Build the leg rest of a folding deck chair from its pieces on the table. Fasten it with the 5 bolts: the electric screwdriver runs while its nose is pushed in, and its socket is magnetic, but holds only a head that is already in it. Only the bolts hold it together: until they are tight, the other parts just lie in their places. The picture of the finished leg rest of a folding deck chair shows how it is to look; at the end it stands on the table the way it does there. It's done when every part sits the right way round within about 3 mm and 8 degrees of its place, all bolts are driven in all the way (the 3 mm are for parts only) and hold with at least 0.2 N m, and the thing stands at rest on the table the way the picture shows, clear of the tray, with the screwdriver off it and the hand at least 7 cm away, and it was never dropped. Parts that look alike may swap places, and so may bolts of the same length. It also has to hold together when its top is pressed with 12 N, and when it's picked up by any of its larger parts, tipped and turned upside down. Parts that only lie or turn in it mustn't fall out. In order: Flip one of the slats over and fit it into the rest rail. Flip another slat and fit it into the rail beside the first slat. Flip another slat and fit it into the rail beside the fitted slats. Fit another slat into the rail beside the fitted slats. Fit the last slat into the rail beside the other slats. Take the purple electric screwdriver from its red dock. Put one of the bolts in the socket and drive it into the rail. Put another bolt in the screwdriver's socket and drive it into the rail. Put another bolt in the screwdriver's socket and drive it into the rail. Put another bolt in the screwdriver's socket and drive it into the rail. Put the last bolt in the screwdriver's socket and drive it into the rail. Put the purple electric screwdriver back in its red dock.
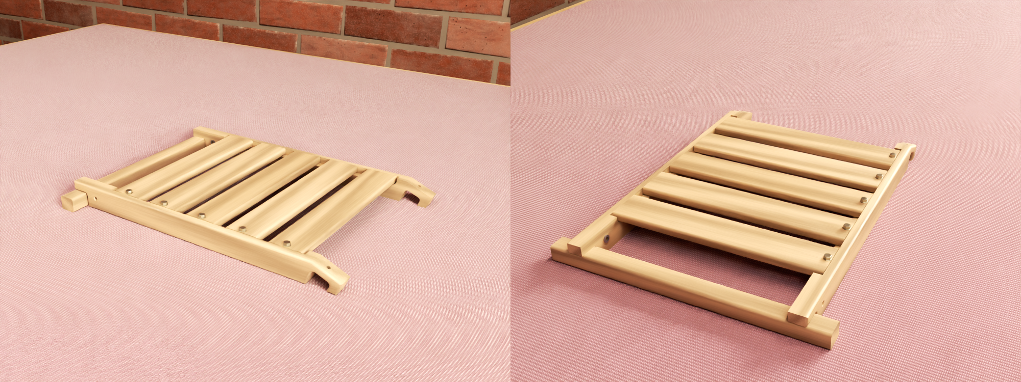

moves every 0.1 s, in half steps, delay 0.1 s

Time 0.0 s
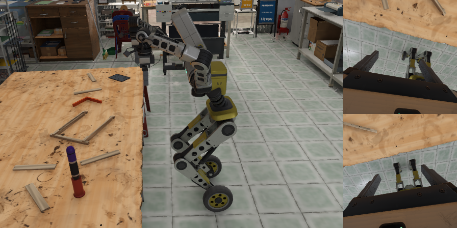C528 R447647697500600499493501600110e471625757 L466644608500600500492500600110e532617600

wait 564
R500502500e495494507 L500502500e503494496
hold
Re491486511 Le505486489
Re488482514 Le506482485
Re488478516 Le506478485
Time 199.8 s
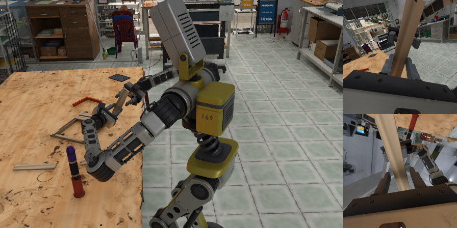C528 R436663593454498411577549460052e524649672 L430673596546500589577550460033e432676480

hold
R500500500
R500500500500500500460
R500500500500500500460
R500500500500500500460
R500500500500500500490
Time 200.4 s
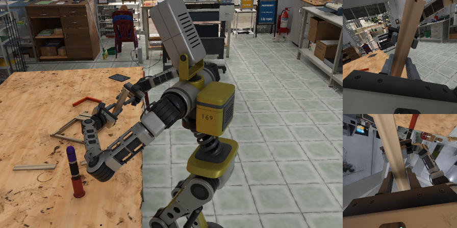C528 R435663592454498411577549459033e524650672 L431673596546500589577550460033e432676480

R500500500500500500490
R500500500500500500490
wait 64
L500500500500500500519
hold
hold
hold
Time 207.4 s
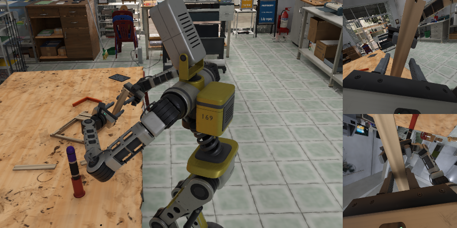C528 R435663592454498411577549459033e524650672 L431673596546500589577550460052e432676480

L497500496
L495500491
L489500479
L484502468
R501502506502500500500 L478500456496500499500
R504506514506500499500 L473498449489498495500
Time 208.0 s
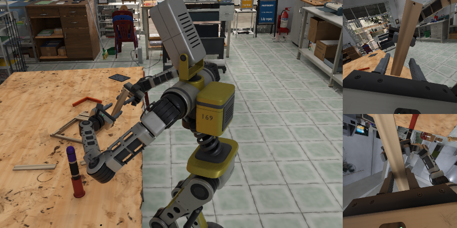C528 R435663592454498411577549459033e524650672 L428673592546500589577550460052e433676477

R506514529514498498500 L473494447481496492500
R510522545522498497500 L473488449472494488500
R513532565530498496500e524454511 L475484451461488483500e489430451
R517540582535498493500 L478478455451484478500
R519542594541496493500 L480474456446478475500
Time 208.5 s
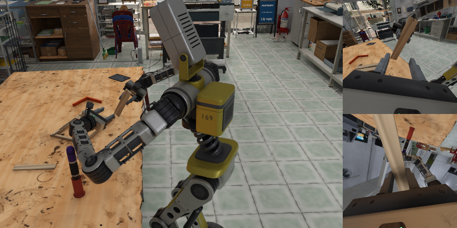C528 R437668602455513411578553468033e528643674 L421671578542515590583533456052e432664465

R519544598545496492500 L482476458444474475500
R521544600545494492500e516462502 L480476458446468475500
R522546604545494492500 L476474459447462477500e502440482
R522548606545492492500e506472499 L476476457449458479500
R522548606545492490500 L476480457451454480500e499466492
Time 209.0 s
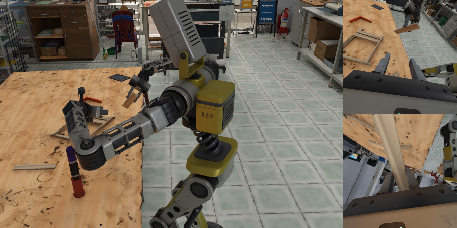C528 R444681632462553424584555497033e534632675 L415663565523555580597490478052e432642456

R522540606547490490500e494474497 L476476455455452482500
R524546608545490488500 L480484452457448483500e500478498
R522540608545488488500e485480496 L475484451462444489500
R526544607545486488500 L477490447467440492500e503472496
R527544609545486486500e481498496 L475496445469438496500
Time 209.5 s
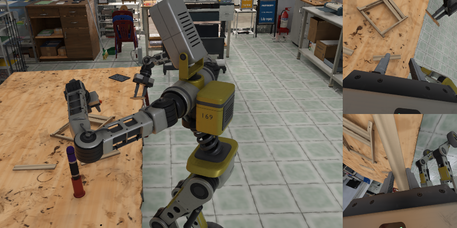C528 R450691658473580447587544522033e532627675 L409658553501579561594478526052e432636455

R525538610543486486500 L472492443472438500500e503476496
R526544607542486484500 L474498441476438501500
R522540602540486485500e473512495 L474494443481438507500
R518544590536486485500 L477498451485446508500e500492500
R512544577531488488500e471518494 L481496460489456508500
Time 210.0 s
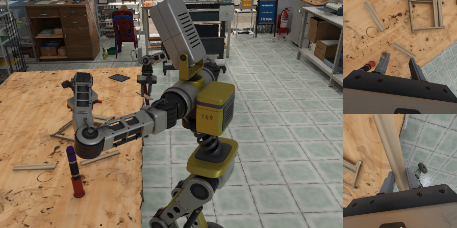C528 R458704690492598483587515547033e524628673 L402657536470591530559493581052e433632454

R508540559525490491500 L486496470491466507500e498490502
R507540539517494492500e481522496 L491500481495478505500
R501526524510496497500 L495496493498488502500
R503526510 L499504496
R498514502
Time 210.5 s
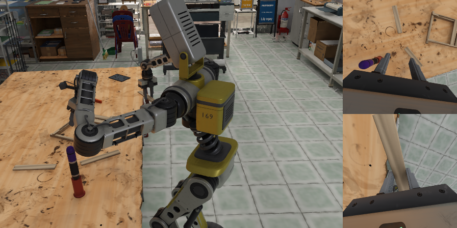C528 R460713702500600499584500554033e519632672 L399656531461590517539499592052e433629454

L500500500500500500500
hold
hold
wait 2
R498500500 L502500498 B500500503
R489500495500498500500 L503500490500498500500 B500500512
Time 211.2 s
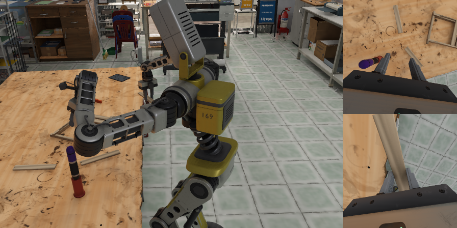C528 R459714702500600499584500554033e519633672 L399656531461590517538499592052e433630454

R470500486500494500500 L503500475500494500500 B500500526
R450498476502492500500 L505500461500492500500 B500500539
R443498469502490500500 L508500453500490500500 B500500551
R445500467500488500500 L512500452500488500500 B500500560
R453500468500490500500 L515500458500490500500 B500500568
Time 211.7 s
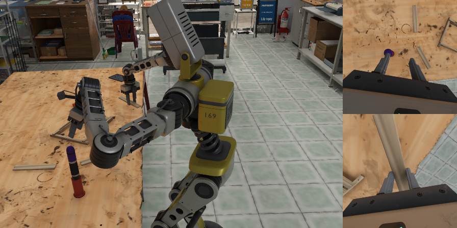C528 R429714686500600499572500570033e498634667 L405656505458590509519499598052e449630440

R462500471500492500500 L514500466500492500500 B500500573
R473500475500494502500 L511500474500494500500 B500500575
R484500484500496502500 L508500485500496500500 B500500574
B500500571
R503500506 L499500504 B500500566
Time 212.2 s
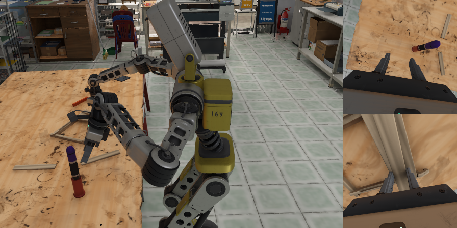C528 R389714646500600499545501589033e460636647 L425656468457590495486499599052e489630420

R510500515500504500500 L491500511500502498500 B500500559
R518500528500506500500 L484500518500506498500 B500500549
R523500539500508500500 L477500525500508500500 B500500537
R529500549500510500500 L472500530498510500500 B500500524
R532500556500510500500 L466500535498510500500
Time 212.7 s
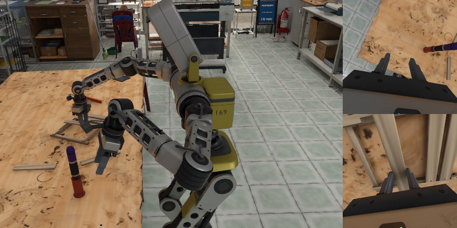C528 R376714626500600500532500595033e443635636 L437656454459591489472499596052e511630415

R532500558500510500500 L465500537500510500500
R527500549500510500500 L470500532500510500500
R518500530 L482500518
R508498511500502500500 L493500507
R502498502
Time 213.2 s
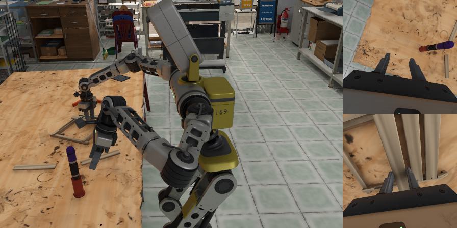C528 R382714636500600500538500592033e448633646 L431656461459591491478500598052e502630417

R500500500
hold
hold
R502500500
R500500500
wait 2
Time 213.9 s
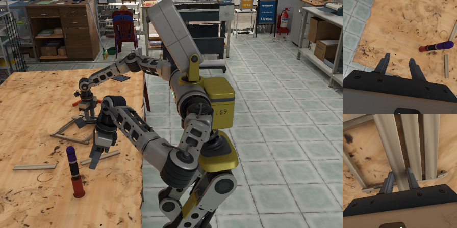C528 R382714636500600500538500592033e449633646 L431656461458590491478500598052e501630417

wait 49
R498500500502500500500
R496502503506500499500
R493504505514500500500
R487506506522502499500
R483508506524502499500
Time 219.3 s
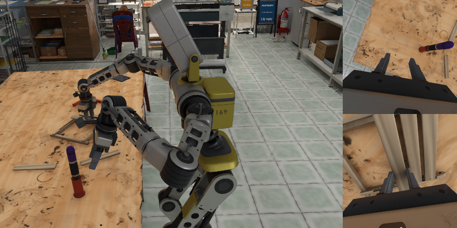C528 R381715637500600507538494592033e447633644 L431656461458590491478500598052e501630417

R487512506522502499500
R491514505516502500500
R496514503
R500512500502500500500
R502508500500498498500
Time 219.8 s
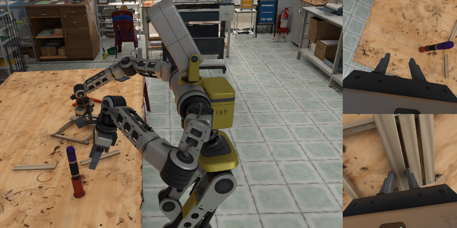C528 R378718638501598521540480590033e443635637 L431656461458590491478500598052e501630417

R502506500499498496500
R502504498497500496500
R502504498497500496500
R504504497497500494500
R504504497
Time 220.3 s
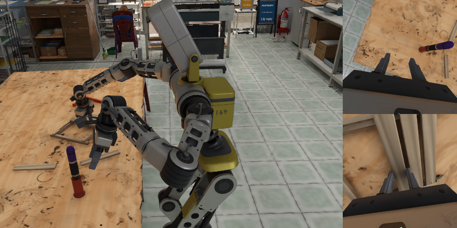C528 R379720638505598519538480590033e442637635 L431656461458590491478500598052e501630417

R502504500499500496500
R502506500499500496500
R502506500499500496500
R502504500497500496500
hold
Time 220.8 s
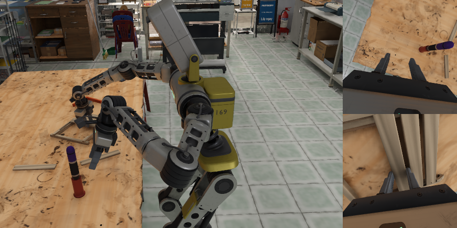C528 R379721638509598518538480590033e441639633 L431656461458590491478500598052e501630417

R500502500
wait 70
R500502500500500500515
R500502500500500500511
hold
hold
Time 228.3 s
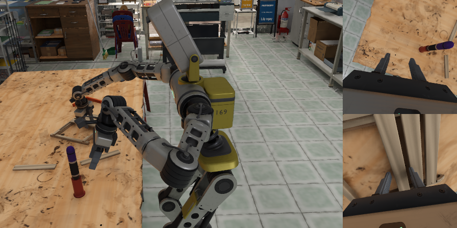C528 R379721638509598518538480591044e441640633 L431656461458590491478500598052e501630417

hold
R500496498
R498490498
R498480498
R497472496
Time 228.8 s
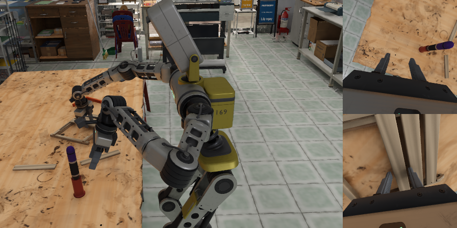C528 R379720638509598518538480591044e441638633 L431656461458590491478500598052e501630417

R497458494
R497446492500500500508
R497438494
R497436496
R500440498
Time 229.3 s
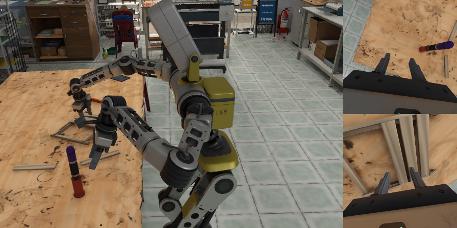C528 R378706636508598518538480591052e442630636 L431656461458590491478500598052e501630417

R500450498
R500464500
R498476500
R500488500
hold
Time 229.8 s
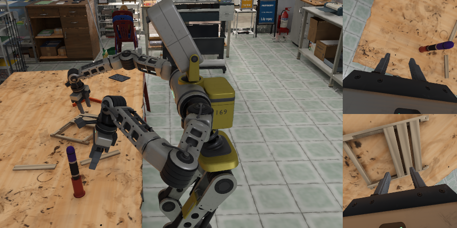C528 R378696636509598518538480591052e443626637 L431656461458590491478500598052e501630417

hold
hold
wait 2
R498500498 L502500498 B500500504
R492500489500498500500 L507500493500498500500 B500500513
R484500470500494500500 L516500482500494500500 B500500525
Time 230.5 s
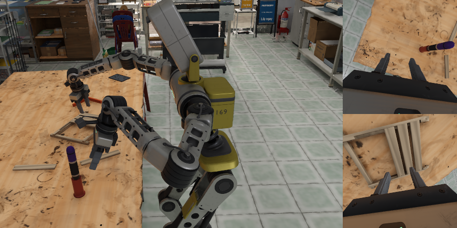C528 R377696635509598518537480591052e442626636 L432656460458590490477500597052e502630417

R476498453502492500500 L525500473500492500500 B500500537
R473498445502490500500 L532502470500490500500 B500500548
R477500445500490500500 L535502471500490500500 B500500557
R481500450500490500500 L533500475500492500500 B500500564
R486500455500492500500 L530500480500492500500 B500500570
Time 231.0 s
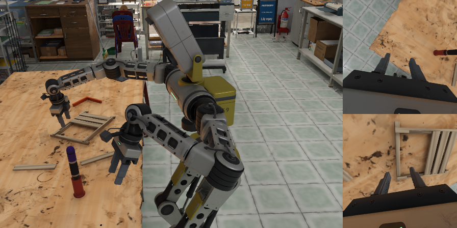C528 R360696595504598520513480597052e426629611 L456656439462590480454500589052e531630415

R491500461500494502500 L524500485500494500500 B500500575
R494500469500494502500 L521500489500496500500 B500500577
R497500480 L515500494500496500500 B500500577
R499500490 B500500576
R500500500 L500500500 B500500573
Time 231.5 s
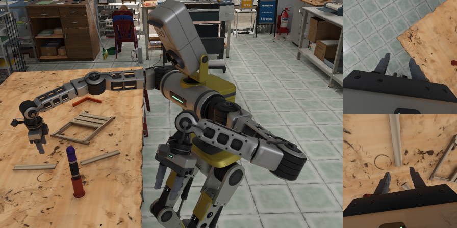C528 R353696537497598520481480596052e413631571 L495656422470590469427500569052e574631424

R499500510500502500500 L492498501500502500500 B500500567
R495500523500504500500 L484498504500504500500 B500500560
R492500533500504500500 L474500503500506500500 B500500551
R491500541500506500500 L468500504500506498500 B500500541
R488500550500508500500 L464500503500508498500 B500500530
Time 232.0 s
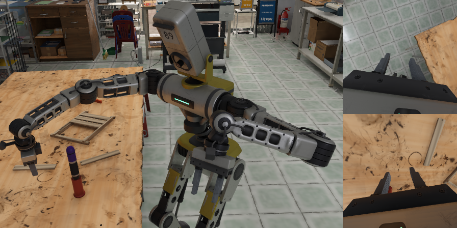C528 R358695503493598519462479590052e409630547 L520656418477590464415500553052e600631437

R485500554498510500500e482482551 L458500504500508500500 B500500519
R486500558498510500500 L454500504500510500500e465496478
R488500558500510500500 L456500504500510500500
R490500546500508500500 L466498502500508500500
R493500527 L480500503
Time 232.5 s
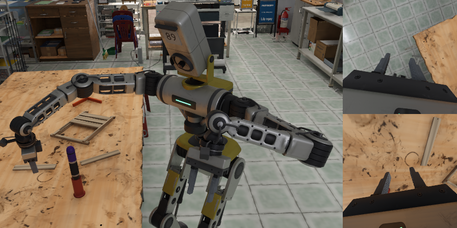C528 R356696510494598519466480592052e404626553 L515656419476591465417500556052e597630435

R497498510500502498500 L492500499
hold
R500502502 L498500500500502500500
hold
R500500500
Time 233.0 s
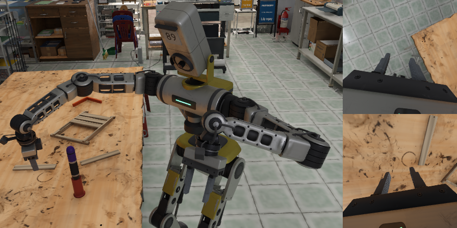C528 R356696513495598519467480592052e404626556 L513656419476591465418500558052e594630434

hold
R500500500
hold
R498502502
R497502508498502500500
R492506517496504501500
R486508528496508501500
R479512539494512499500
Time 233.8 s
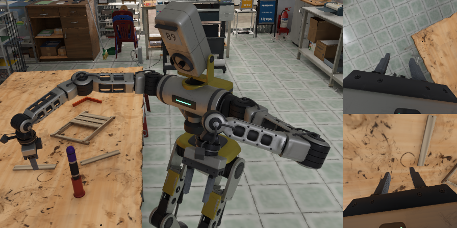C528 R355696516495598517469482593052e403626558 L513656419476591465418500558052e594630434

R473518552490514499500
R468522563488516500500
R465528569488520500500
R463530569488520498500
R465530567488518498500
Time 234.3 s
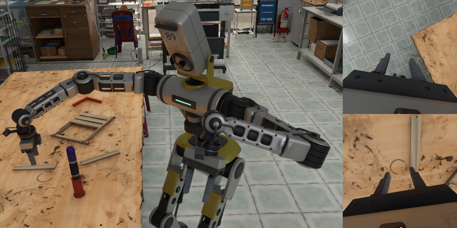C528 R347702531498600509484491598052e402629570 L513656419476591465418500558052e594630434

R468526565490518499500
R473518554492516499500
R479510541492512499500
R486508528
R490506517498504500500
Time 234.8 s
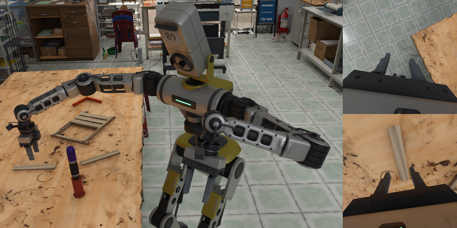C528 R339707546500600500498500600052e402634577 L513656419476591465418500558052e594630434

hold
R500500502
hold
hold
hold
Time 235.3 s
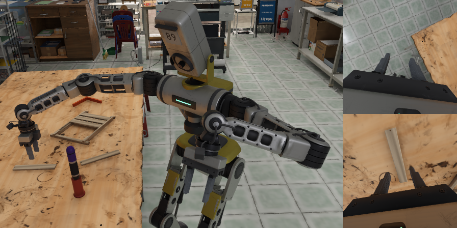C528 R339708547500600499499501600052e402635577 L513656419476591465418500558052e594630434

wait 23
R500502500
R500508498
R504518497
R508534497
R510548499
R510554499
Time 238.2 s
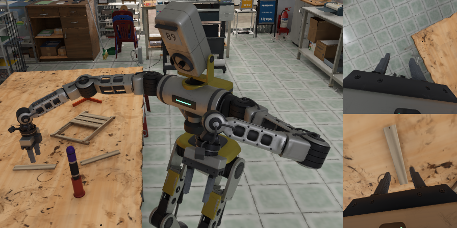C528 R340713547500600499499501600052e402637577 L513656419476591465418500558052e594630434

R508550501
R506540501
R504530499
R502518500
R500508500
